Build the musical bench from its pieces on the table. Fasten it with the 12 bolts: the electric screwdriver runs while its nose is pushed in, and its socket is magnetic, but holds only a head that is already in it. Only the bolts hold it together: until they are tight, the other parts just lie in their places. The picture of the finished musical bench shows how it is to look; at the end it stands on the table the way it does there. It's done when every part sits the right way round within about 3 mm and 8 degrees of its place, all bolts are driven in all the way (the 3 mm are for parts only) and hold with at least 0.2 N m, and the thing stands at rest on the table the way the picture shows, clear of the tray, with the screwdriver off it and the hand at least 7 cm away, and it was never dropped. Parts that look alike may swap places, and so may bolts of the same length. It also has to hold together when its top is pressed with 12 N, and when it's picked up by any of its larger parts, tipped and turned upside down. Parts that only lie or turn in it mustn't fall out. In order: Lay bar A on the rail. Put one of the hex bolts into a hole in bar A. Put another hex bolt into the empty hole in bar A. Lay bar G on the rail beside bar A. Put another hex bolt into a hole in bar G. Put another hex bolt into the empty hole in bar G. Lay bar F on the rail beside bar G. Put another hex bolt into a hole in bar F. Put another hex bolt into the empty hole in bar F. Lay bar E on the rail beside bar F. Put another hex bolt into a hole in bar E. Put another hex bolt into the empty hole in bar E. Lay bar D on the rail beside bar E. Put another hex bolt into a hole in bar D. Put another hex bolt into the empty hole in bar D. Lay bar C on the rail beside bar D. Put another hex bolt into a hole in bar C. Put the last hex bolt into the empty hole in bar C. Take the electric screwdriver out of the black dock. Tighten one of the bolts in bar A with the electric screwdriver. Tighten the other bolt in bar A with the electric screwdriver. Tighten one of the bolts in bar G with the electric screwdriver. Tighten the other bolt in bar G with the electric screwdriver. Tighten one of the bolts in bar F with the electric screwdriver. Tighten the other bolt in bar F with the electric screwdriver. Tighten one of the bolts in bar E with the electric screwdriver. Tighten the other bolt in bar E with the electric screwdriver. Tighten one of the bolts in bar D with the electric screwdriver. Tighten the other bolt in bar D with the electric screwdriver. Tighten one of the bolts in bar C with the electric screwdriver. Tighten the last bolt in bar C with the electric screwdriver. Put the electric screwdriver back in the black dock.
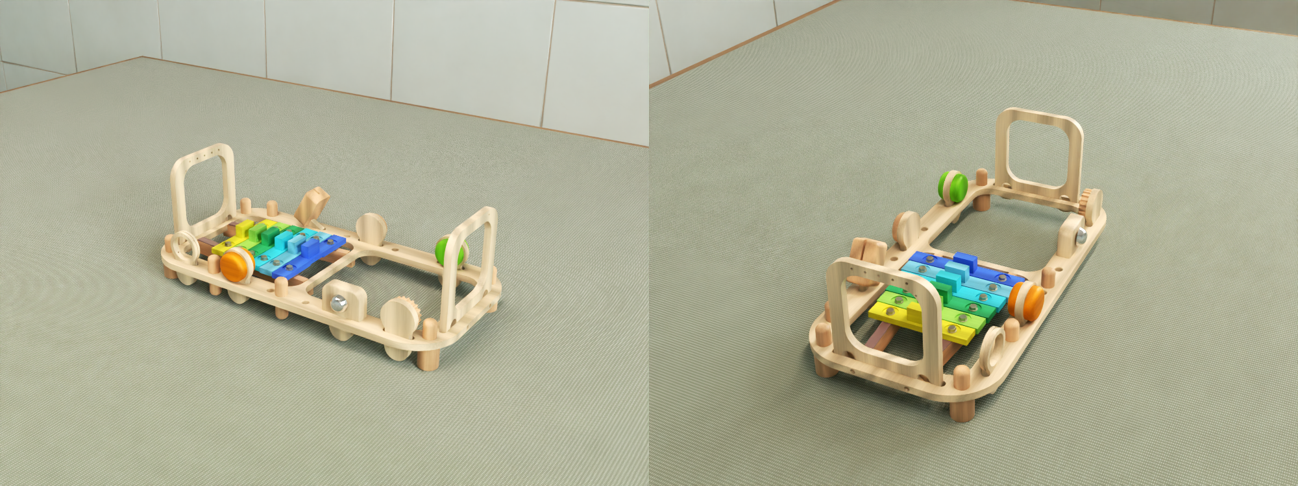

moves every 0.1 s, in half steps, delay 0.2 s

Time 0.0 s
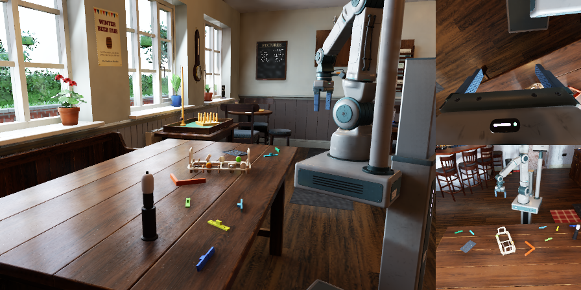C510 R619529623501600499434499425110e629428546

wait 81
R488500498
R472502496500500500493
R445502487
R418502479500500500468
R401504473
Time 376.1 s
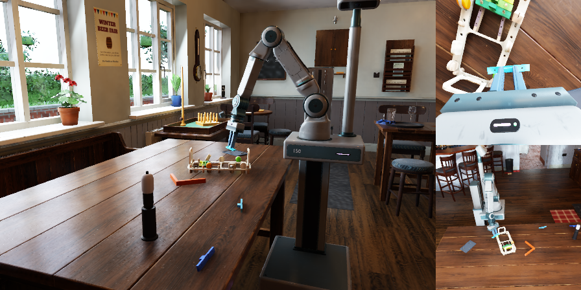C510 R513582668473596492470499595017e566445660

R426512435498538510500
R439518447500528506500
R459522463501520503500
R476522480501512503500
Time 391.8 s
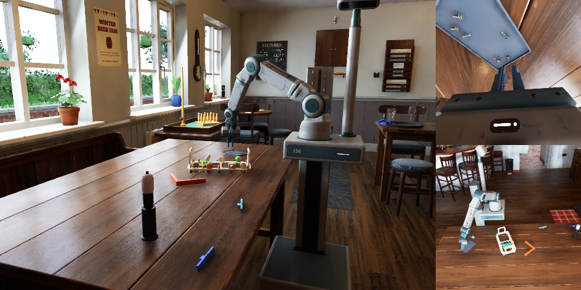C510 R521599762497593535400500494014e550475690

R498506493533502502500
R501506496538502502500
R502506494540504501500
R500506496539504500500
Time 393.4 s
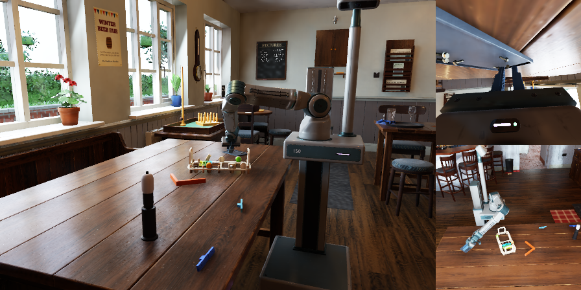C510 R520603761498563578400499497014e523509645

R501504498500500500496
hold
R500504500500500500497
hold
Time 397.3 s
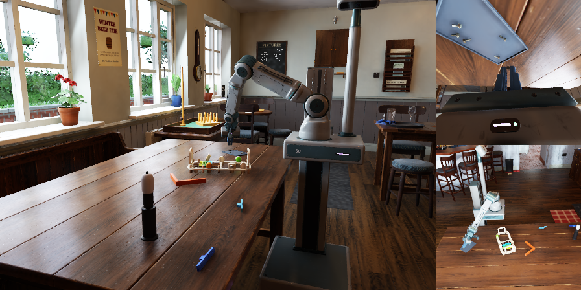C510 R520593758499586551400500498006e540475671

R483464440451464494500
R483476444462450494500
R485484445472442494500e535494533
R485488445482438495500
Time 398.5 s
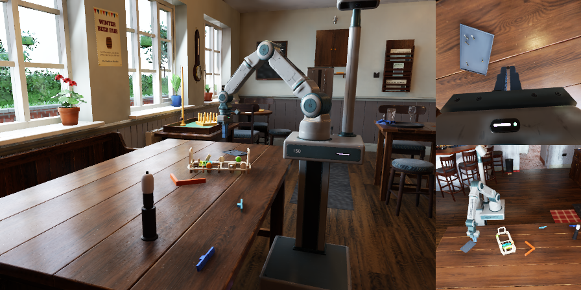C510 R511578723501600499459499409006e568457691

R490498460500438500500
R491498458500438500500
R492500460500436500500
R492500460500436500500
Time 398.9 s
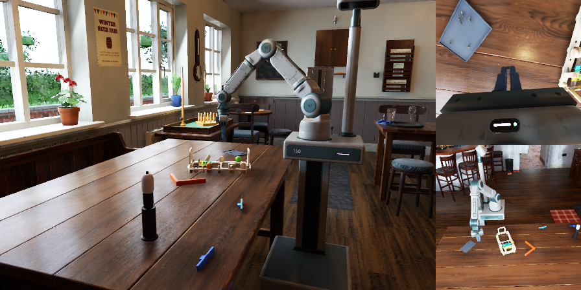C510 R509577715501600499499499400006e569456691

R491502462501436498500e502504507
R490502464501436496500
R491502462502436494500
R492500460505438493500
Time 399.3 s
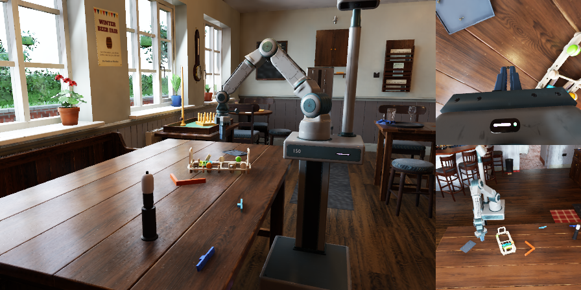C510 R507578705502600501551500414006e569457691

R492500458507438494500
R492498458508438495500
R492498460513438494500
R492500460515438495500
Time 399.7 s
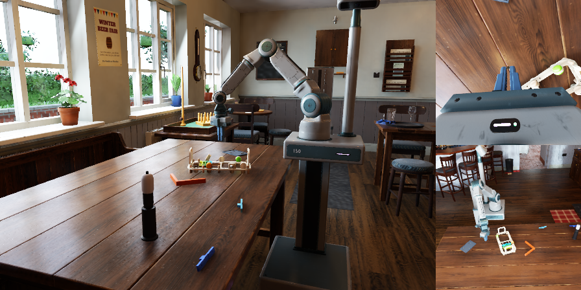C510 R506578698505600505581499441006e567457689

R491500462514438497500e489494479
R490500464513438499500
R493502463515438499500
R492504458515438501500
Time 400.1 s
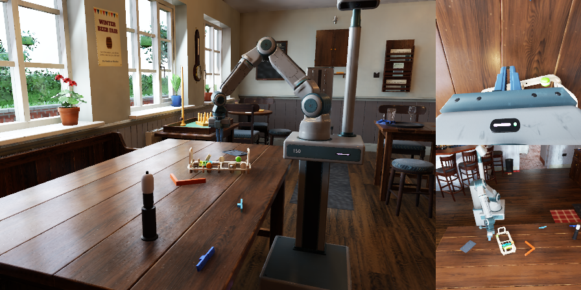C510 R504578689502598518599500489006e564455682

R491506458516438504500
R490506460515438506500
R492506458513438505500e498488471
R495506457512438507500
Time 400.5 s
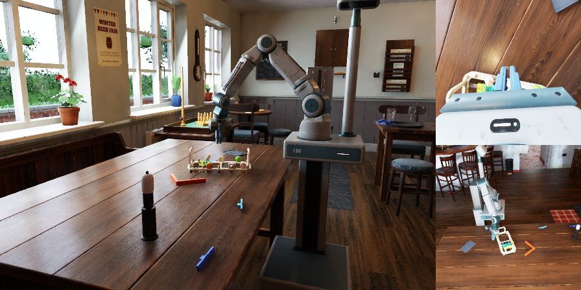C510 R502579681490596528594500535006e562452674

R493508457510438508500
R489510455507438509500e499494480
R489516455505436508500
R489520457505438508500
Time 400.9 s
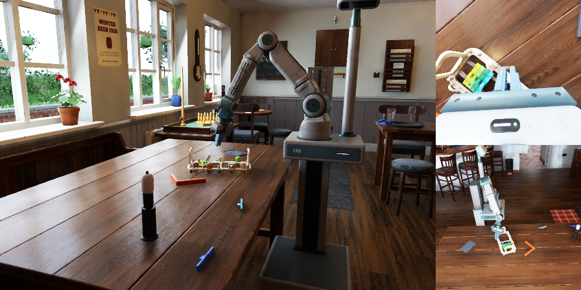C510 R500580672472592527568499573006e562450669

R486524454503440508500e489520528
R484528459500446504500
R487532473499454502500
R489532485499466502500
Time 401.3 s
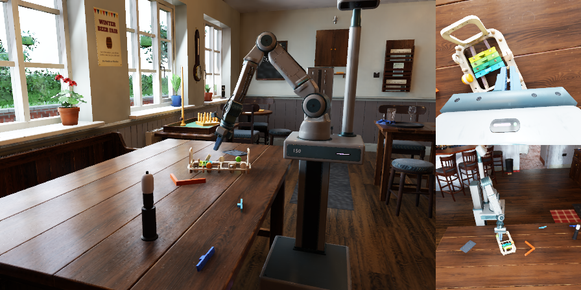C510 R498584664459590516534499594006e560452671

R494526493499478502500
R497516497499488502500
hold
R498500499500498500500
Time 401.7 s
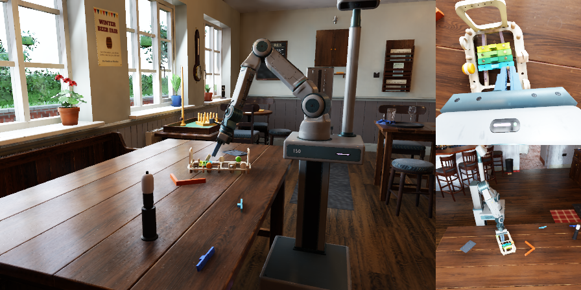C510 R495591660455589503507500600006e557459679

hold
hold
R500500500
hold
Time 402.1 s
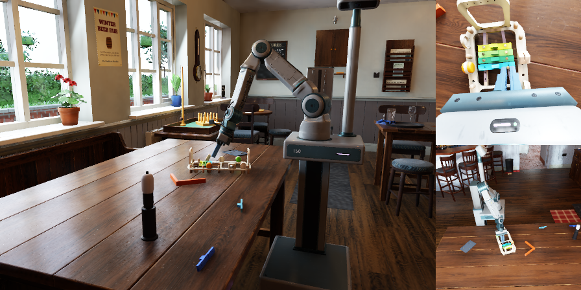C510 R495591659455589503506500600006e557460680

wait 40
R500502500
R496506500
R493510502
R493514502
R496514500
R498510499
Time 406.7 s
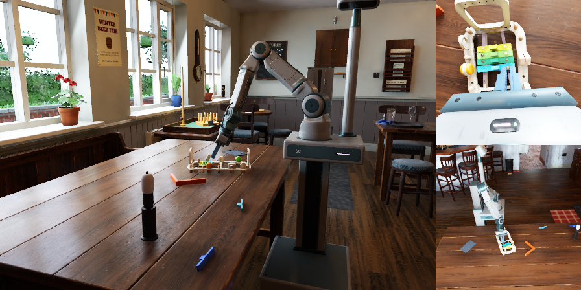C510 R494593660455589503506500600006e555462680

R498508499
R499508502
R499506502
R502506501
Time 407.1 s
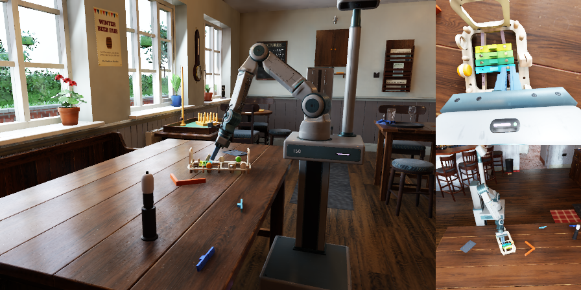C510 R493595660455589503506500600006e554463681

R502506501
R500504500
R500502500
R501502498
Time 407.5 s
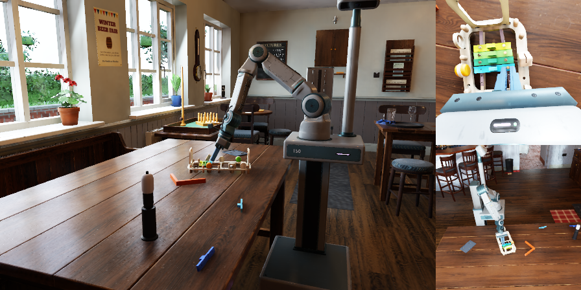C510 R493597660455589503506500600006e553465682

hold
R499500502
hold
R497500501
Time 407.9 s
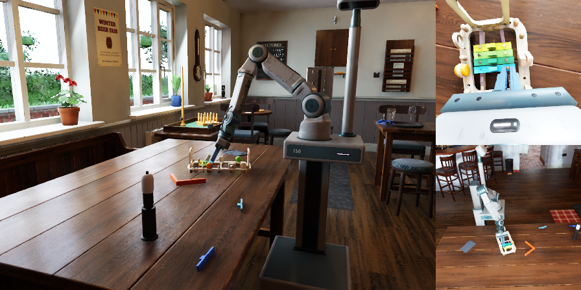C510 R494597660455589503506500600006e553465683

hold
R501502496
hold
R505500498
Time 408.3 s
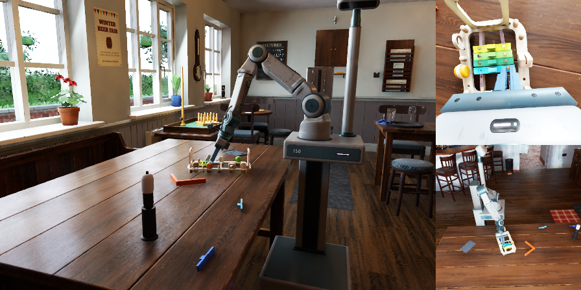C510 R493597660455589503506500600006e553465682

R504500501
R500500500
R498502499
R498502499
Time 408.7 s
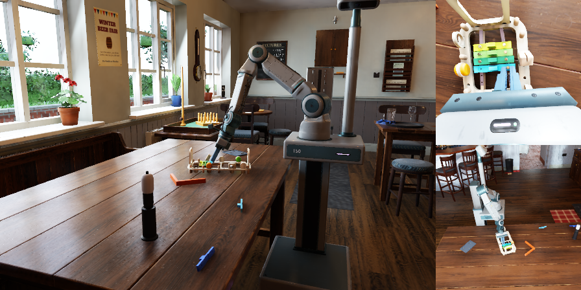C510 R494597660455589503506500600006e553465683

hold
hold
hold
hold
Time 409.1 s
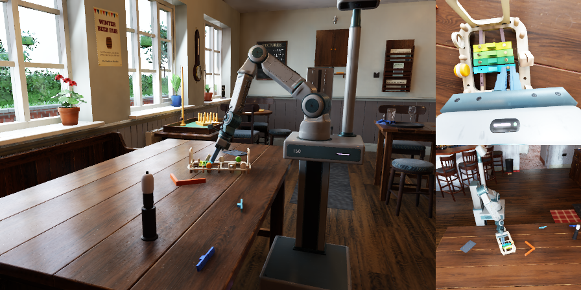C510 R494597659455589503506500600006e553465683

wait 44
R497502501
hold
R498502499
R500502500500500500505
hold
hold
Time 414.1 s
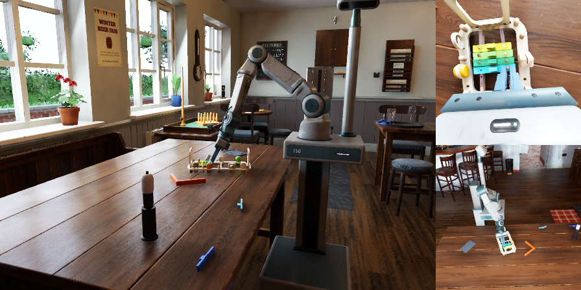C510 R493598659455589503506500600006e552466683

hold
R501492498
R503478499
R512460509501500496500
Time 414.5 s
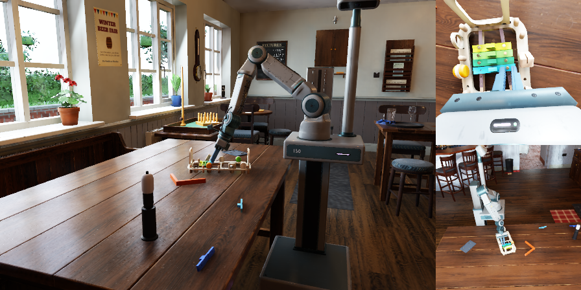C510 R493598660455589503506500600011e553466683

R524444526501500492500
R537444544499500487500
R547458561498500482500
R549470573498500482504
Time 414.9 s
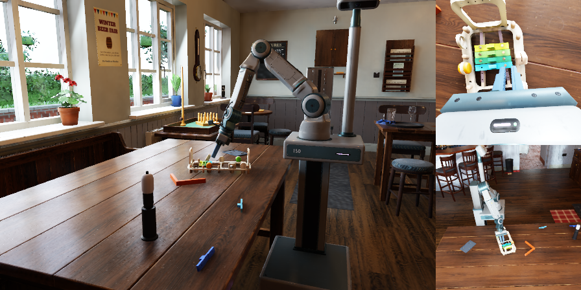C510 R497589663458591503506499600011e560453673

R548476581499500480500e501478419
R552482589500502477500
R555488592500502472500
R556494593500500472500
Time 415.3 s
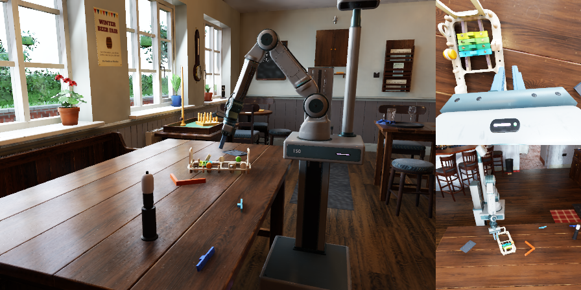C510 R507582679471596502505500600015e561448656

R558496595499500470500
R557498597499500470503
R553500596499500470500
R553504596501500470496e451548515
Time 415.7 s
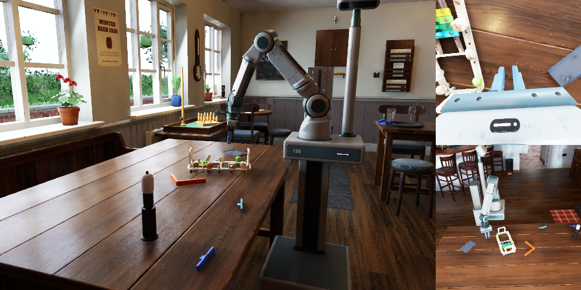C510 R518581696488599501506500600015e557450655

R551508595500500472500e444560513
R551512590499500474500e440570516
R551518590499500476500
R548526587500500477500e451582537
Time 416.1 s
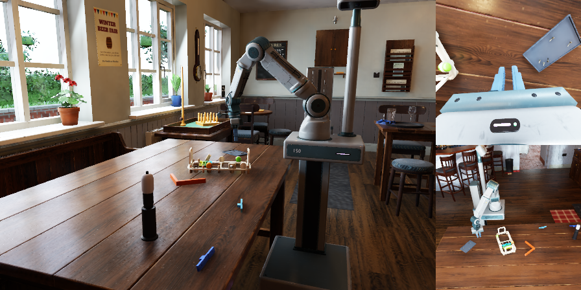C510 R530581716510600500506500600014e548460659

R543540579499500480500e455588538
R532550562500500483500
R522554538501500487500
R512552518501500492500
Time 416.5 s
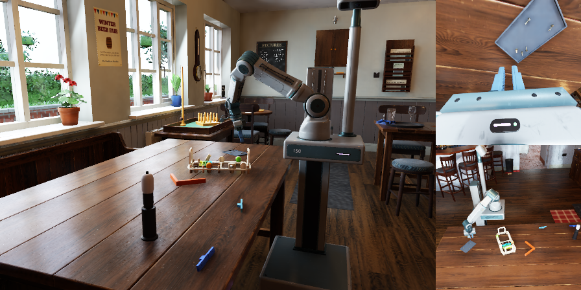C510 R541588736528596498506500600014e536481668

R505538504
R502522501501500498500
R501510498
hold
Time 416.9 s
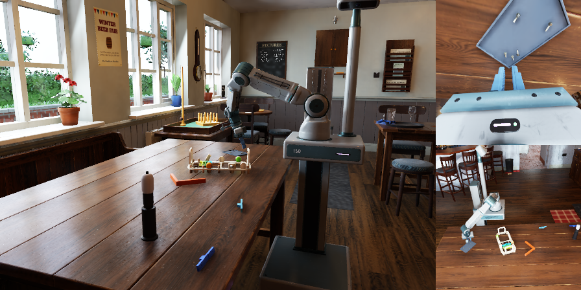C510 R543597740533594499506499600014e534488671

hold
hold
hold
hold
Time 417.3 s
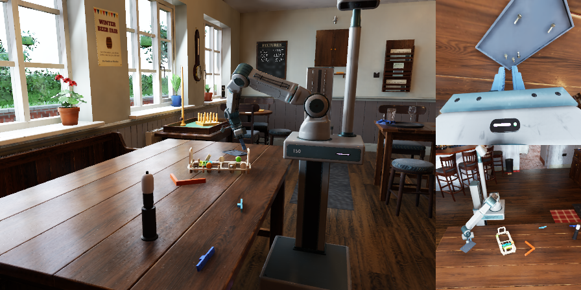C510 R543598740533594499506499600014e533489671

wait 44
R497500501500500494500
R496502500499502487500
R494504500499502476500e475558486
R494506500498502467500e468584477
R493508497497502463500e468604477
